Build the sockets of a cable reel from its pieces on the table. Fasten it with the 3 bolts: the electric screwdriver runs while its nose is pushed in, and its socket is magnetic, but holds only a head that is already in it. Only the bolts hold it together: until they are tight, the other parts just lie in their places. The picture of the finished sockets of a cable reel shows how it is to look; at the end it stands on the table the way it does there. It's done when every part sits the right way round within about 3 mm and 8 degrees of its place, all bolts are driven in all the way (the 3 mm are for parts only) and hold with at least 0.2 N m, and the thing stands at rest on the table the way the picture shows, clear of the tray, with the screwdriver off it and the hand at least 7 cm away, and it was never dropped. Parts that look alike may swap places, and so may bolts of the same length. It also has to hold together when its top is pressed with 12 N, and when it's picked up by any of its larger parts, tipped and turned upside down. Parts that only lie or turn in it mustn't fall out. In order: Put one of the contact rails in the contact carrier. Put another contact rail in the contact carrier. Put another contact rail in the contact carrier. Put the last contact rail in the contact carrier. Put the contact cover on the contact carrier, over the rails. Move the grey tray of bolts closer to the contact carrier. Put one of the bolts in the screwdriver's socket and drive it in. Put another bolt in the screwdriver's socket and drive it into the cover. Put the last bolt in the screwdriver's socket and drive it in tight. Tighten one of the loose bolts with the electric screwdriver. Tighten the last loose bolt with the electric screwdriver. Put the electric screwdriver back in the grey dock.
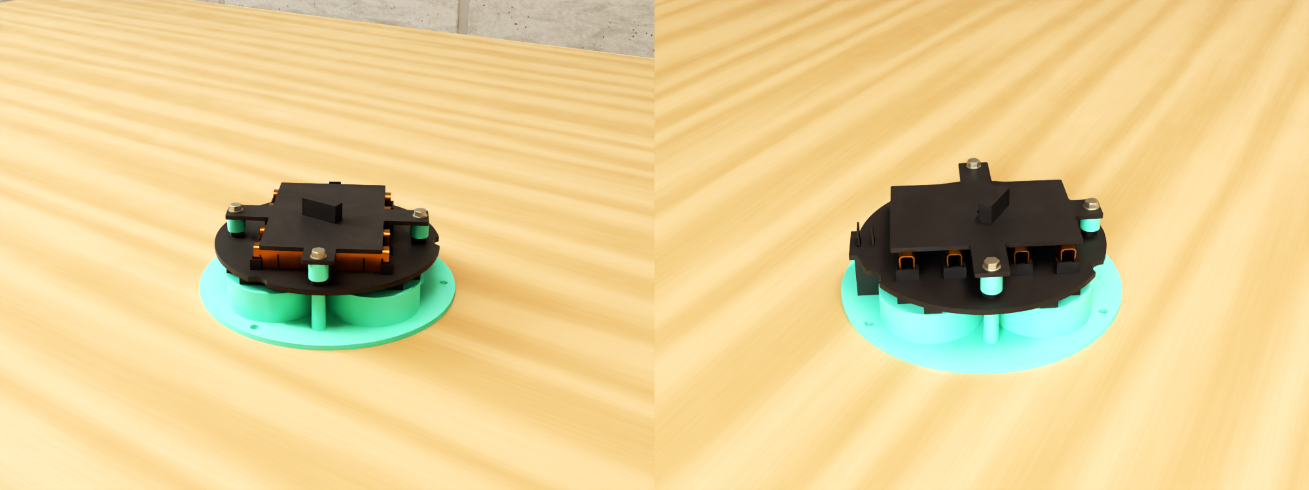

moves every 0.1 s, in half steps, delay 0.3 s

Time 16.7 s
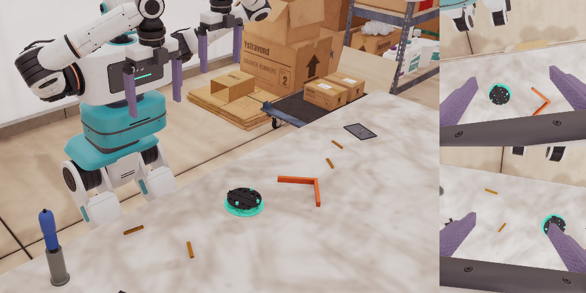C531 R455644529500600501574499567128e389610513 L496644604499600501574500567128e528612663

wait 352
R500500500500500500494
R497510498500506500500e491498499
R494524494500516500500e478494498
R488548488500530500494e461490495
R481570484500546500500e453502488
R476586478500556500494
R474596477500562500500
R474598477500564500494e458530480
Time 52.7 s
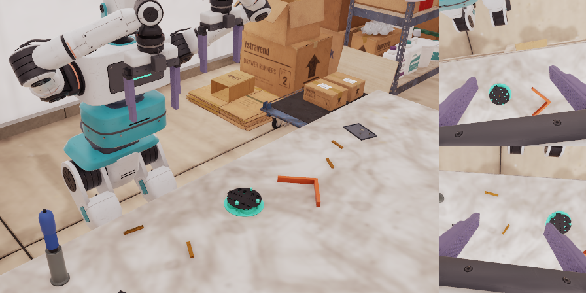C531 R454648528500600501580499560115e384609512 L496644604499600501574500567128e528612663

R473596479501562498500
R473594479501562498494
R472594476500564500500
R472596476500564500494
R473598479500562500500
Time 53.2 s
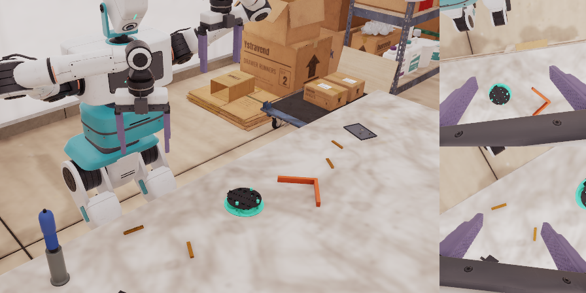C531 R446676521500600500600500502104e373617507 L496644604499600501574500567128e528612663

R476598478500562500494
R476598478500562500500
R480590483500556500494
R487576487500550500500
R492556493500538500494
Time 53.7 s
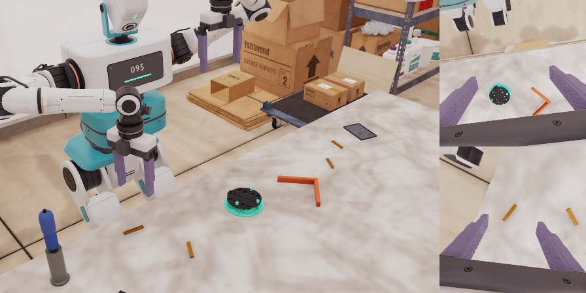C531 R439703515500600500583500444086e365628503 L496644604499600501574500567128e528612663

R497534498498522499500
R500516500498510499494
R500506500
R500500500500500500494
R500500500
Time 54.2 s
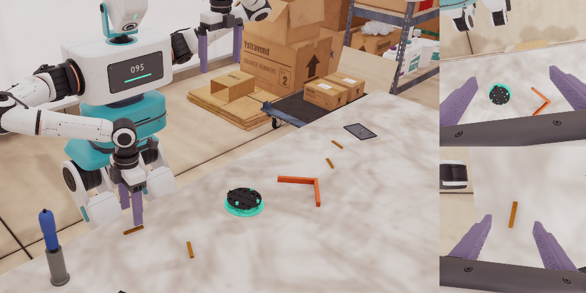C531 R435721512500600499554500416074e363636502 L496644604499600501574500567128e528612663

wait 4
R500500500500500500503
hold
hold
R500500500500500500495
hold
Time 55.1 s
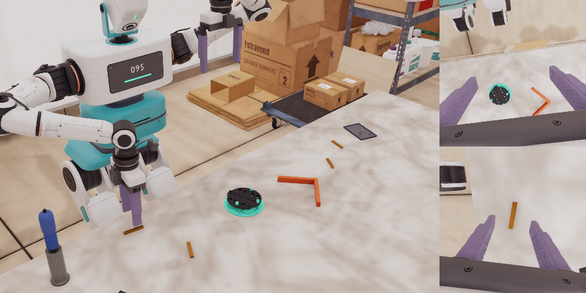C531 R435722512500600499553500415062e363636501 L496644604499600501574500567128e528612663

hold
R500500500500500500505
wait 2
R500500500500500500494
R500506500
R501514498
R501528498500502500494
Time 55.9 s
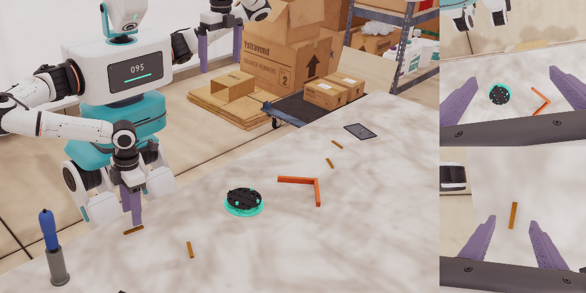C531 R435722512500600499553500415060e363636501 L496644604499600501574500567128e528612663

R501542498e508510498
R500546500500502500494
R500538500
R500528500501500498494
R500518500
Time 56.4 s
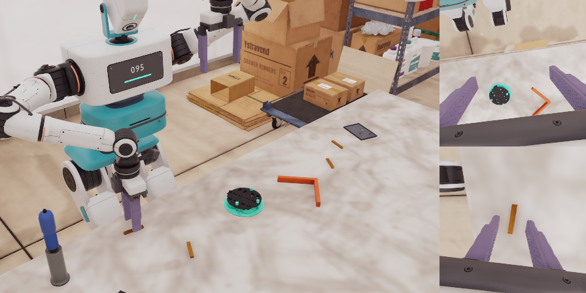C531 R435730512500600499552500415041e365638501 L496644604499600501574500567128e528612663

R499508502500500500494
hold
R498504503500500500495
hold
R499506502502500501494
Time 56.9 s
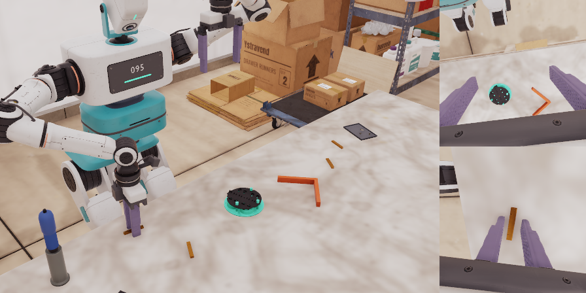C531 R435735511500600499552499414029e366641501 L496644604499600501574500567128e528612663

hold
R500504500502500501494
hold
R499504502500500500496
hold
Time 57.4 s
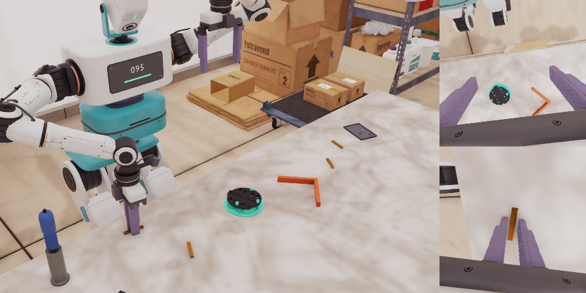C531 R435735512500600499551499414013e365641501 L496644604499600501574500567128e528612663

R499504502502500501497
hold
R499504502500500500497
hold
R499504502502500501497
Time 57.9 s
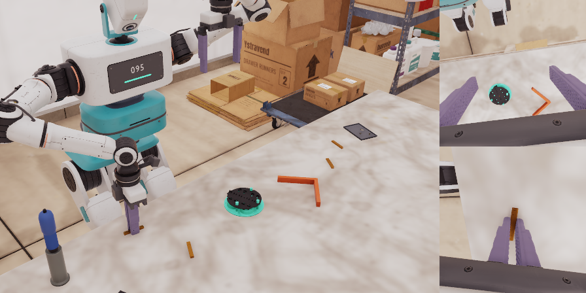C531 R435735512500600500551499414010e366641501 L496644604499600501574500567128e528612663

hold
hold
hold
hold
hold
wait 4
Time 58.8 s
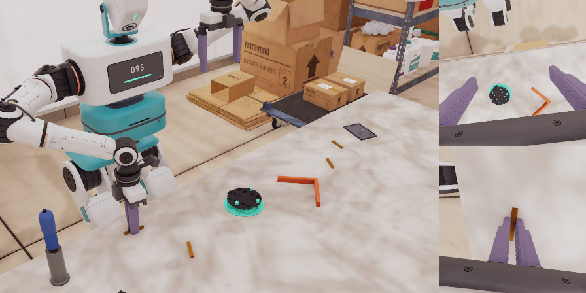C531 R435735512500600499551499414010e366641501 L496644604499600501574500567128e528612663

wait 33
R499500502 L500506493499496502494
R499490502 L498516485497488505500e498494511
R506472506502492497500 L495530469492476509500
R514454511504480493500 L490546454488462516500e505512510
R526448518509466489500 L488560442487450522494
R542444527514450480500 L492566432486444527500
R551448535514438473500 L491568429489442531494
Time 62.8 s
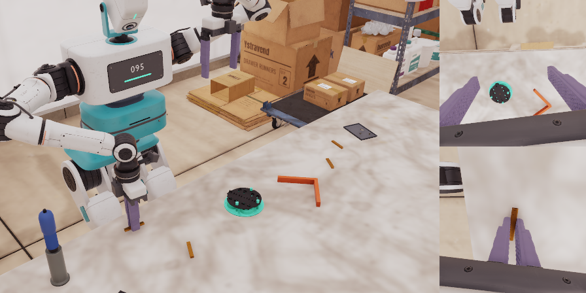C531 R436730513502600501555499417010e365639501 L495649599494600496564507576122e528612664

R557458541511434469500 L489568428490442532500
R564468545508432467500 L488568427491444534494
R567474547505432464500e515512498 L489568428495444536500
R569476548503434460500 L494568429498444538494
R568478550501436459500 L492566428499446541500
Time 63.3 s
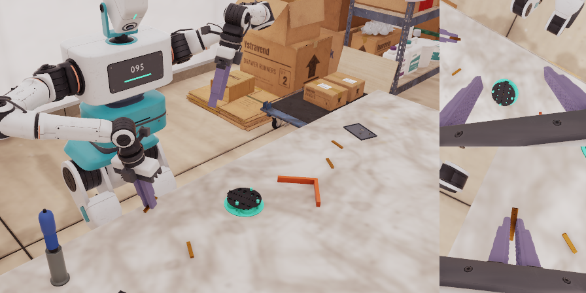C531 R449717522520597517589490456010e362639501 L492667580474594479512525596103e532620665

R570478551499438455500 L492566428499448544494
R572476548495440450500 L493568430504452544500
R568476546492444451500 L491564434506458541494
R563476543491450453500 L486560438504466535500
R551480535491460460500e518524501 L481552449502476524496
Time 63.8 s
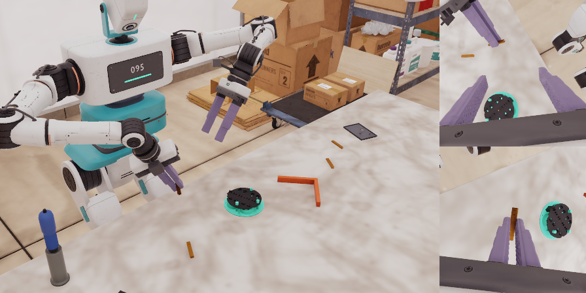C531 R469710536540584536587453513010e367645500 L490686560455580461455518588092e535632661

R533486522494474471500 L480542463501486514500
R518492513497486482500 L482532475
R506500506498494492500 L486522485499498502500
L491510492
hold
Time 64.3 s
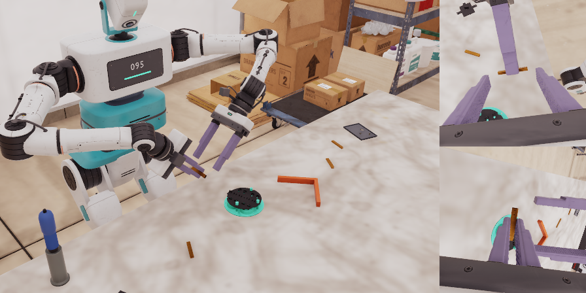C531 R482705545551571548556430544010e373652500 L486699547447570452434501575082e537641652

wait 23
L500500500500500500494
L498500499
L497502498503500499500
L494502494504498498500
L492504493504498498494
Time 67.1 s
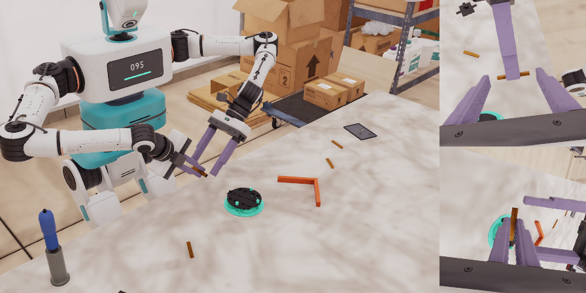C531 R483705545553570548552428546010e373653500 L484702545446569452434501575082e537643650

L491504495504500498500
L494502494
L496502495501500498500
hold
hold
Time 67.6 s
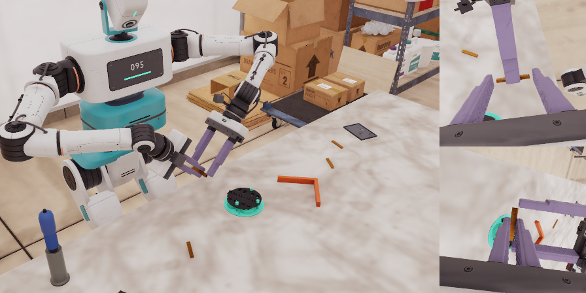C531 R483705545553570548552428546010e373653500 L482703544448571453433500574070e536641647

L500500500500500500494
hold
hold
hold
L500500500500500500494
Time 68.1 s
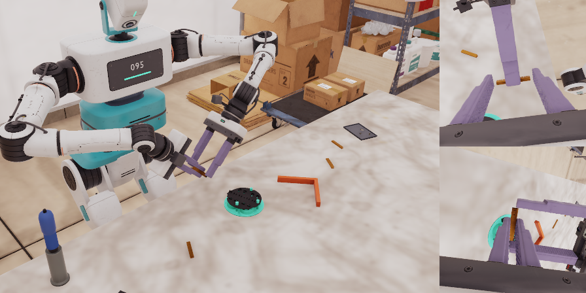C531 R483705545553570548552428546010e373653500 L482703543448572454433500574070e536641646

hold
L500500500500500500494
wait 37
R500500500500500500514
hold
hold
hold
hold
hold
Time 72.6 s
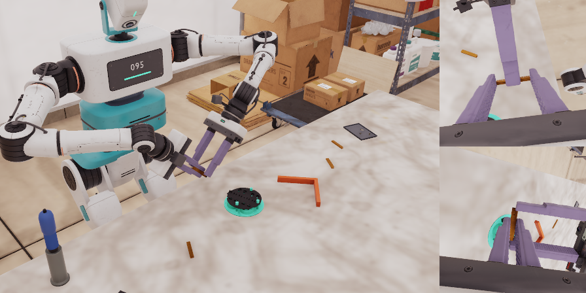C531 R483705545553570548552428546010e373653500 L482703543448572454433500574060e536641646

hold
R496494495
R491486492
R485478482499500502500 L503502502
R478474471499502506500 L506504506501500498500
R479484453496506514500 L515510507499508490500
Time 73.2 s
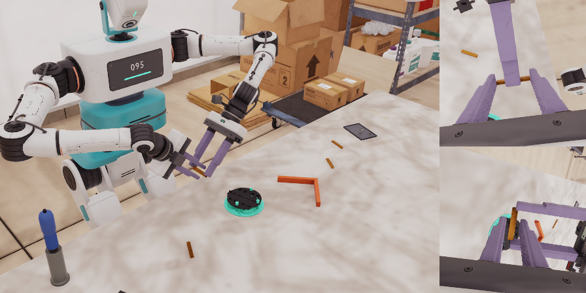C531 R482704545553570548552428546024e373653500 L482703543448572454433500574060e536641646

R484502437494510522536 L524514507498516480500
R495520420488516532500 L534516506501530468500
R501532405484522539500 L541516506502542457500
R502538399480526542500 L546514504503550453500
R502542396477528542500e574468512 L551514505505554452500e483468448
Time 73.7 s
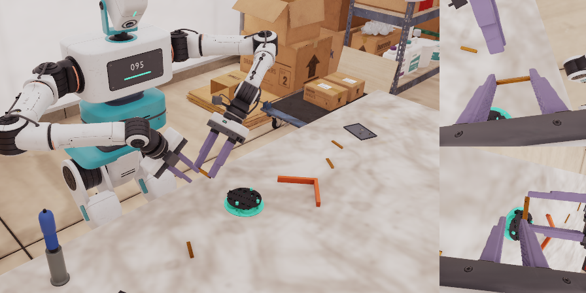C531 R477701532546578543564438545024e370649500 L486706545452577458440507580060e536640646

R502544396476528539500 L552512503509558454500
R501544401476528537500 L552512503512560456500
R497544419476526532500 L552512503516562461500
R497542442476522528500 L552510503519562465500
R497536466481516519500 L545512503520558470500e467488443
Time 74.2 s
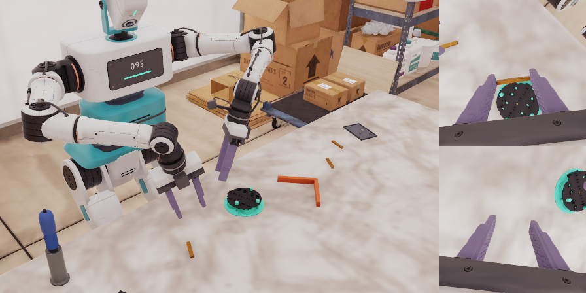C531 R478712504519597518591476534060e388641502 L498710546475595481494518598060e532634633

R500528484487510511500 L540518503520550475500
R500516493492504505500 L529524501515536483500
L516532500508522491500
L506530501503510495500
L500522500
